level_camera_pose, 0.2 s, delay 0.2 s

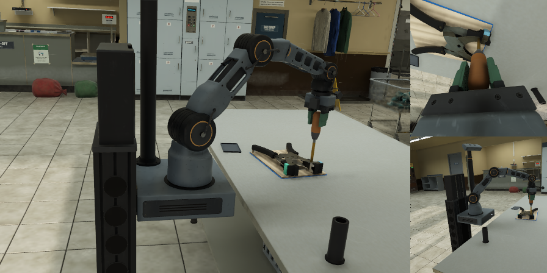R 435 365 1459, 0 100 1, 71 0 -71, 34. Base. Camera 567, 1 29 96, 100 -5 0
R609591615500600501571500429034 B500500500

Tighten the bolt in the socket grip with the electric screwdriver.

R603586613500600501570501429024
